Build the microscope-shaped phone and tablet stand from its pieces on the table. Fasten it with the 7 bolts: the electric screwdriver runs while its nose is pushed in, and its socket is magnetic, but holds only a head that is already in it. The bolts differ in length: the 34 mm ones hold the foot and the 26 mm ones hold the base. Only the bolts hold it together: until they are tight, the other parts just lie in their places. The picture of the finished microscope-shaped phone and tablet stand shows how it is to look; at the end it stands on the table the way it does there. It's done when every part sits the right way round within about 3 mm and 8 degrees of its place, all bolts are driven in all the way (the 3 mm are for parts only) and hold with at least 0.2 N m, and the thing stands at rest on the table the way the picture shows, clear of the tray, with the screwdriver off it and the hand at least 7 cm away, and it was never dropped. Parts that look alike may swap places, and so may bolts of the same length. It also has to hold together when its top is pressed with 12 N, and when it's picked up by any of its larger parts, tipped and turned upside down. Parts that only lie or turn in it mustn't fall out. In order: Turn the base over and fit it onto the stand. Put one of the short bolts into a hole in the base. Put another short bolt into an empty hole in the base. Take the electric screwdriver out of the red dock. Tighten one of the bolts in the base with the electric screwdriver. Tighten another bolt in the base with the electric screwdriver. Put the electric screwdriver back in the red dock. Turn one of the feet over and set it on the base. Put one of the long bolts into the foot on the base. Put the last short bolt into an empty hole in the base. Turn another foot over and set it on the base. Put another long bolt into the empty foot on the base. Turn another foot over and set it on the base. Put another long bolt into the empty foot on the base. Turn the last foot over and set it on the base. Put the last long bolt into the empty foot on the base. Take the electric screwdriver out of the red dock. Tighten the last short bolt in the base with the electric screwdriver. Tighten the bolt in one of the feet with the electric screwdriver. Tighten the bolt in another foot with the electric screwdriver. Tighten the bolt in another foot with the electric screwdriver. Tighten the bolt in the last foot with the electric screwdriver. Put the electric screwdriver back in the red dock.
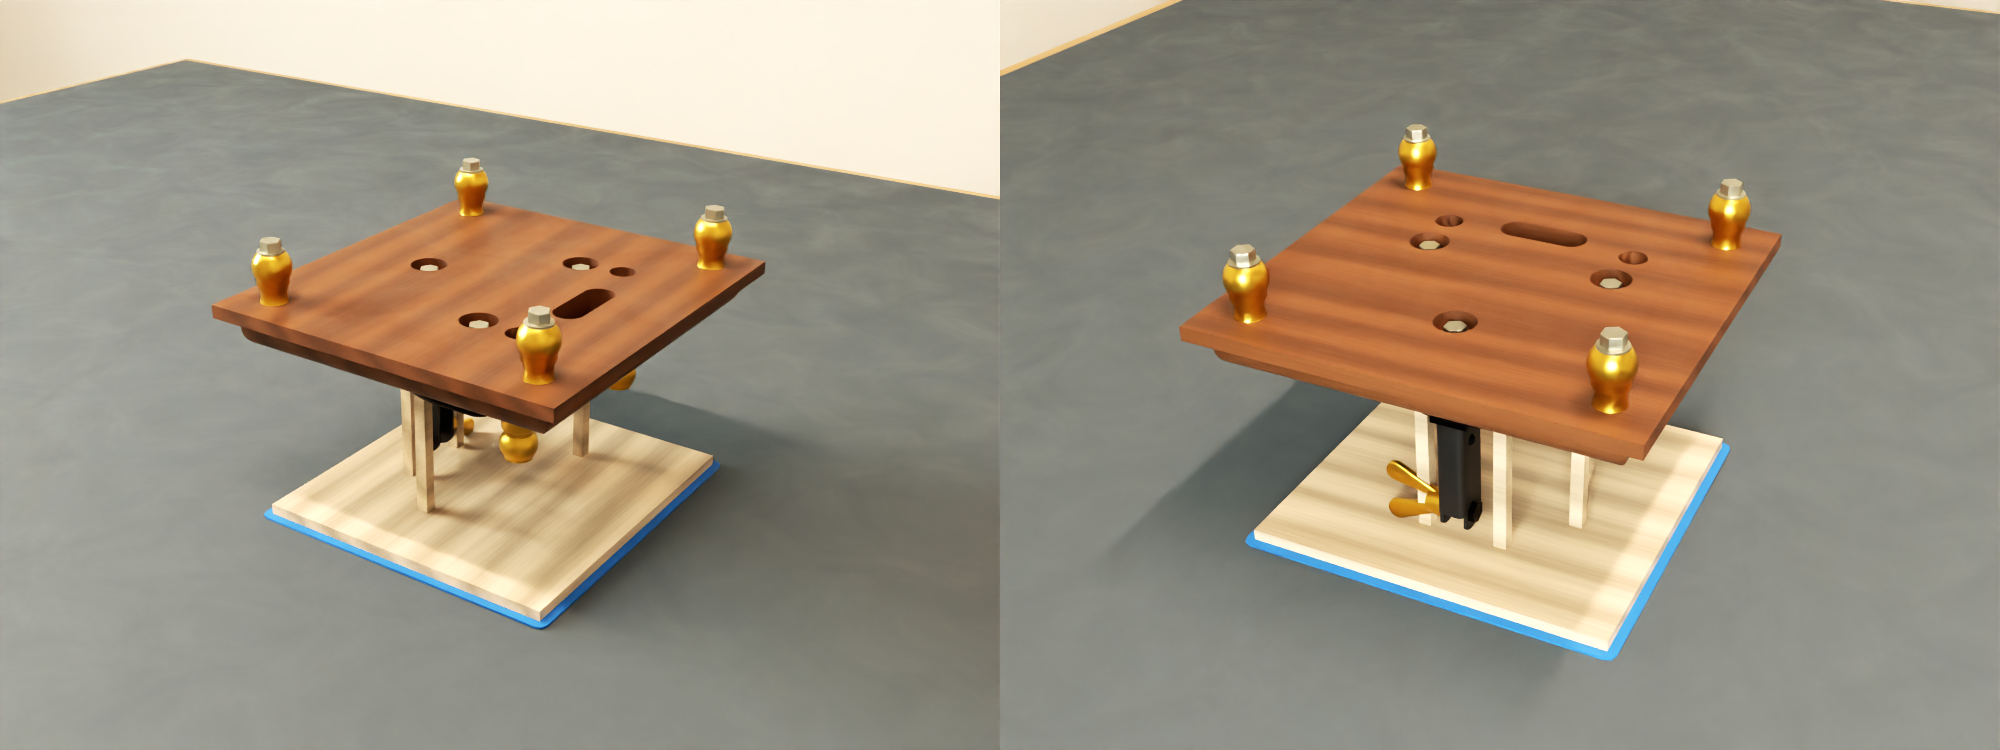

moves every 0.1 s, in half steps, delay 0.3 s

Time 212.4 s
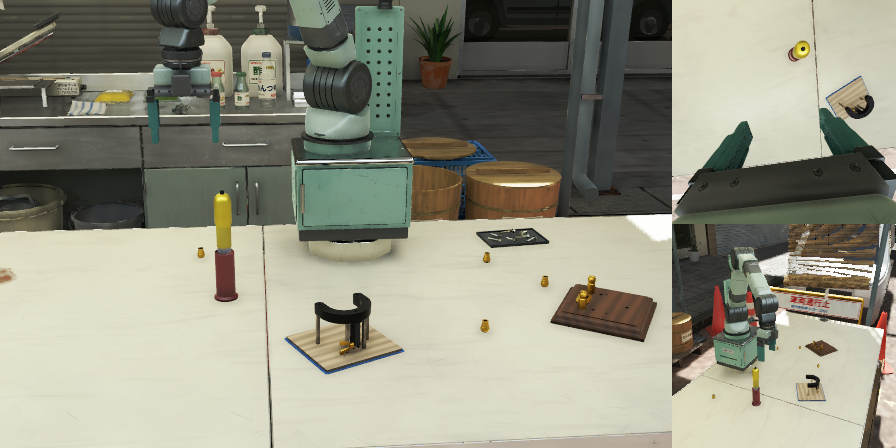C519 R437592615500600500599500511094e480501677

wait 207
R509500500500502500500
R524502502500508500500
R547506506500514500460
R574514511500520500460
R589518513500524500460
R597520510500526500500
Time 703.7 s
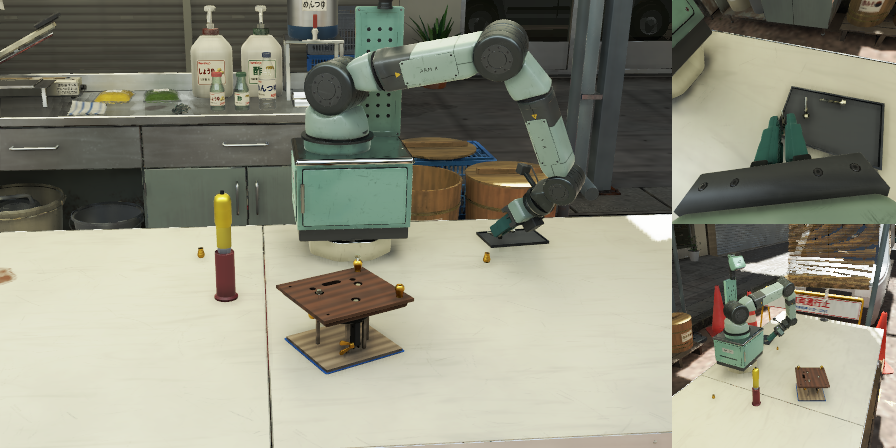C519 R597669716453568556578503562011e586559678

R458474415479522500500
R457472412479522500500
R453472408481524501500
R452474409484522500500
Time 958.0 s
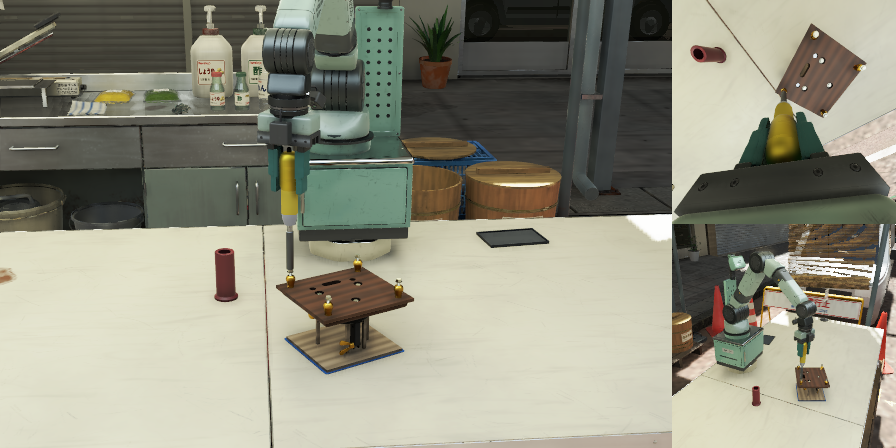C519 R485607592499600499595501468035e498506661

R499508502500500500500
hold
hold
hold
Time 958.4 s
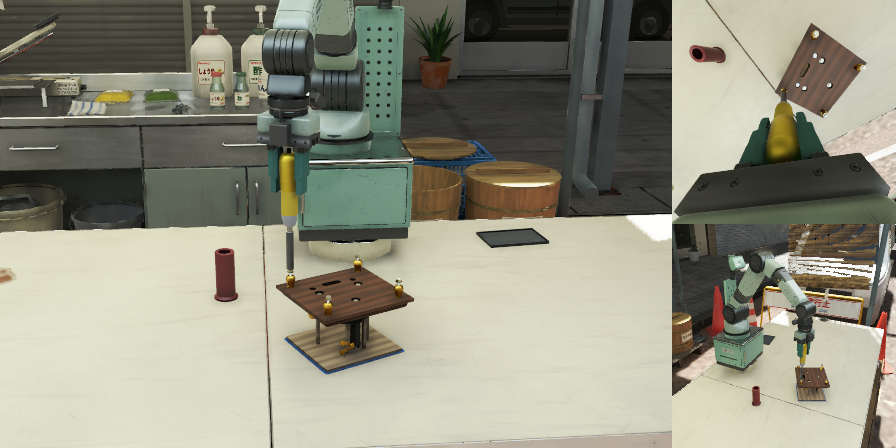C519 R485608593499600499595500468035e498506661

R502508501
hold
R500504500
hold
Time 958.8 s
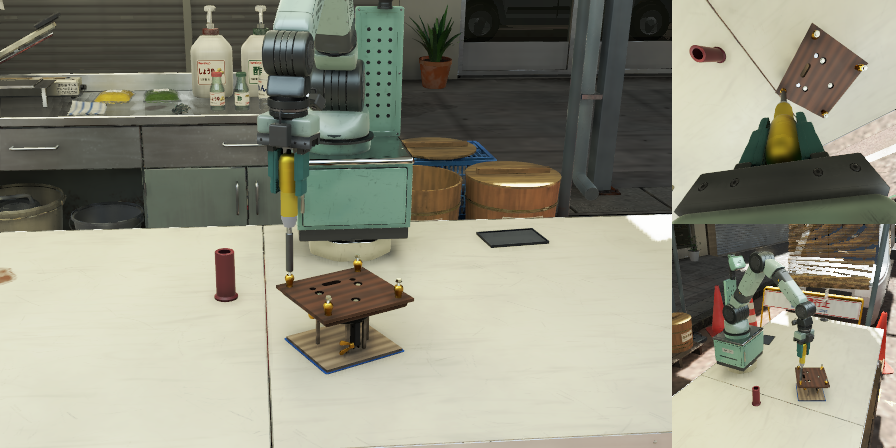C519 R484608593499600498595501468035e498506661

R500506500
hold
hold
R500506500
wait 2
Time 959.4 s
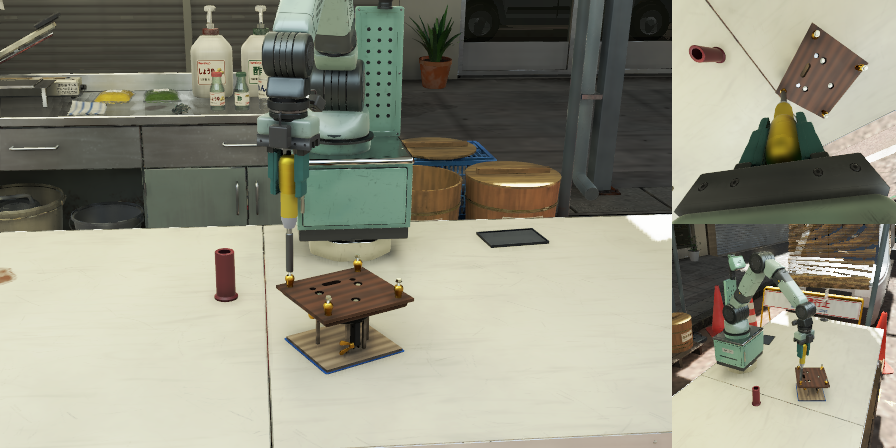C519 R484609593499600499595501468035e498506661

hold
R499506502
hold
hold
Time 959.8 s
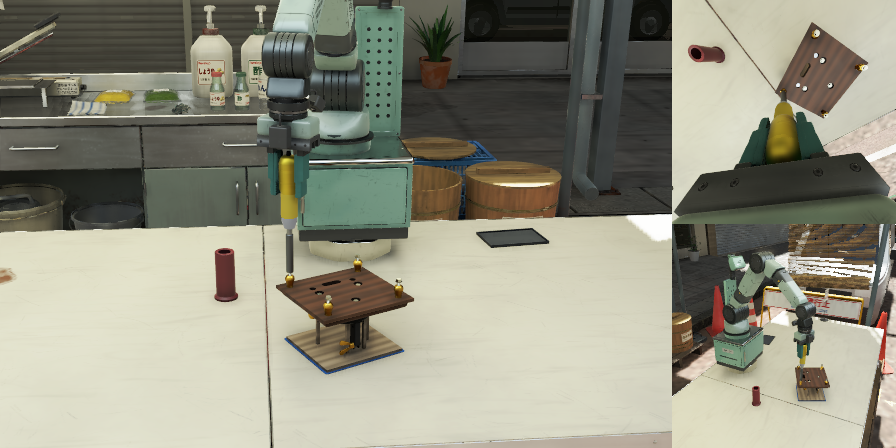C519 R484609592499600498595500468035e498506661

R502506501
hold
hold
R499506502
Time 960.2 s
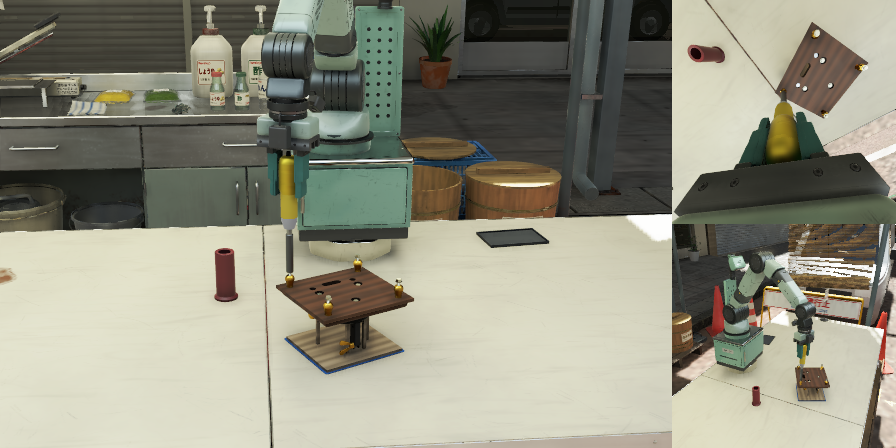C519 R484609593499600498595500468035e498506661

hold
hold
hold
hold
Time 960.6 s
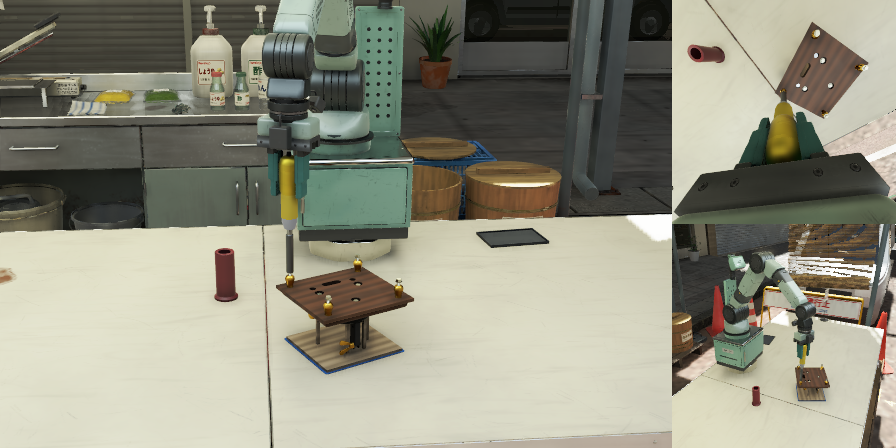C519 R484609593499600498595500468035e498506661

hold
hold
R500506500
R500508500
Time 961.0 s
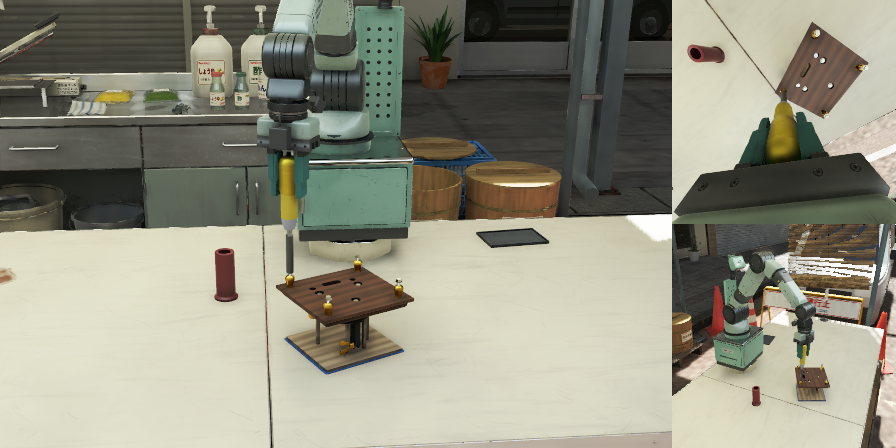C519 R484609593499600498595500468035e498506661

R500510500
hold
hold
R499508502
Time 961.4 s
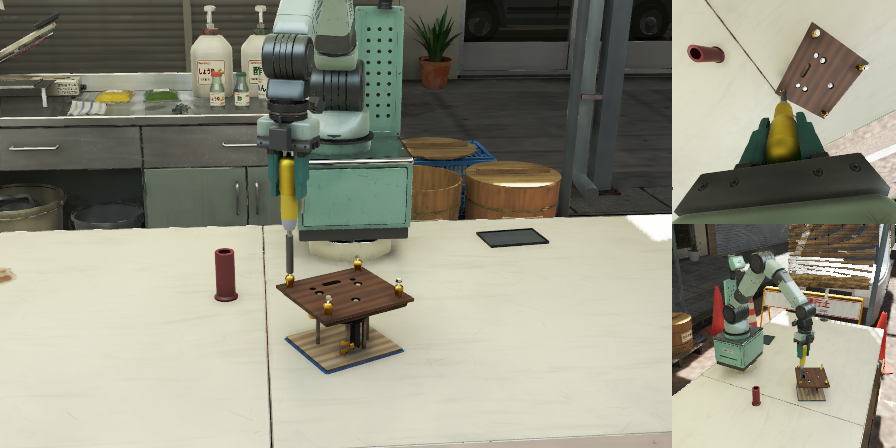C519 R484610593499600498595500468035e498507661

hold
R499510502
hold
hold
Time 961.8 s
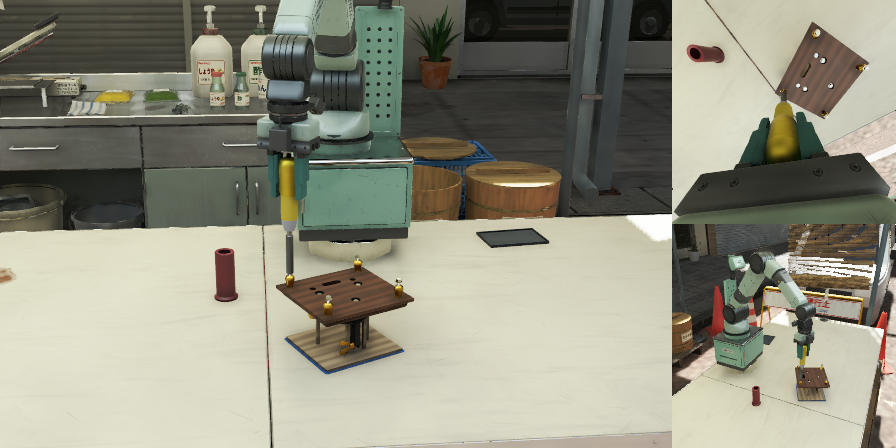C519 R484610593499600498595500468035e498507661

hold
R500508500
R500510500
hold
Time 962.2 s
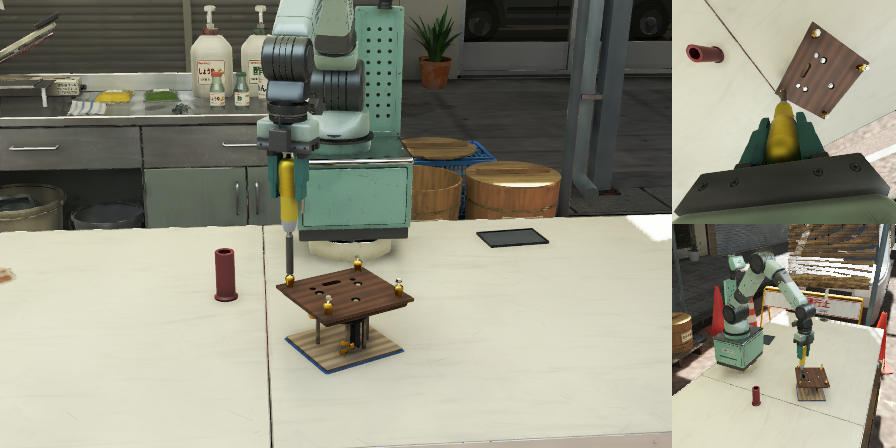C519 R484610593499600498595500468035e498507660

hold
hold
hold
R501510503
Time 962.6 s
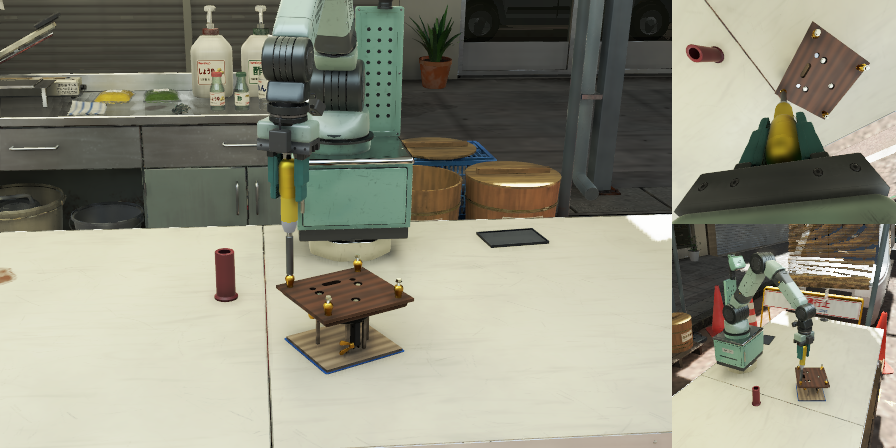C519 R484610592499600499595500468035e498507660

hold
hold
R500508500
hold
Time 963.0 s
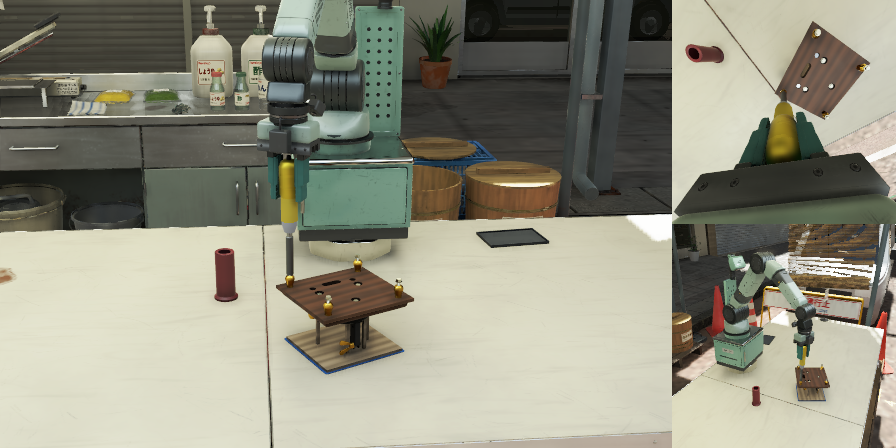C519 R484611593499600498595500468035e498507660

R500510500
hold
hold
hold
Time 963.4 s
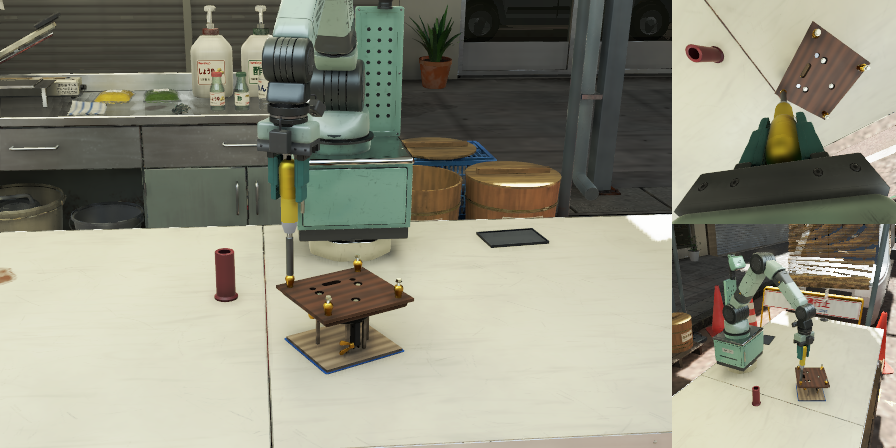C519 R484611593499600498595500468035e498507660

hold
hold
hold
hold
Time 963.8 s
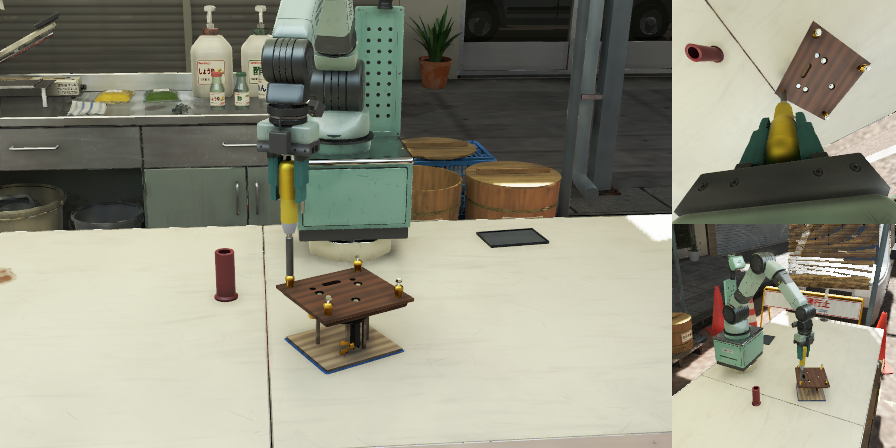C519 R484611592499600498595500469034e498507660

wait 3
R501504503
R501500503
R502500501500494500500
R500502500501488498500
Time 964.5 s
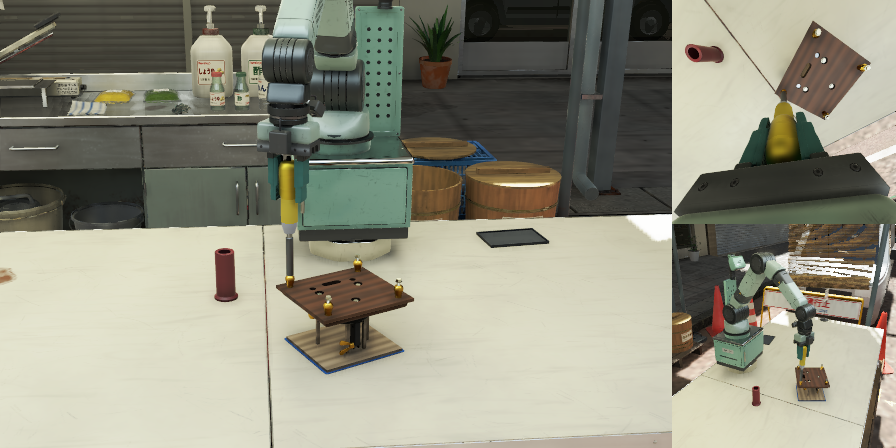C519 R484611592499600498595500468034e498507660

R500504500501486498500
R500504500501486498500
R502504501
hold
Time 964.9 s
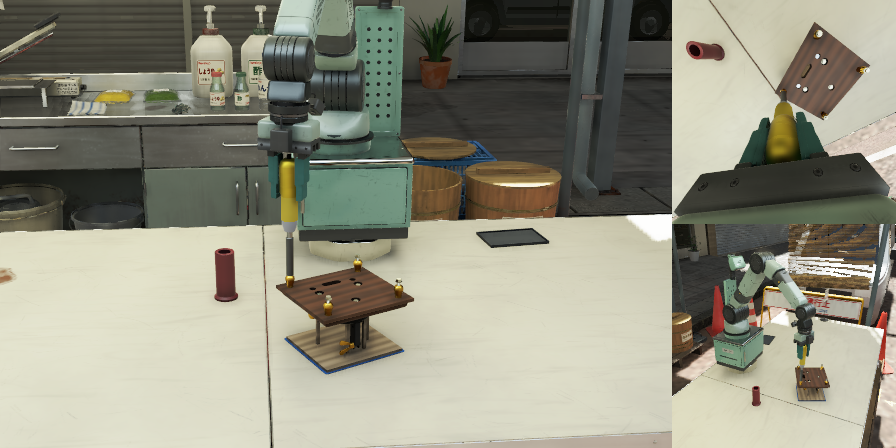C519 R484610593499600498596500472034e498507661

hold
hold
hold
hold
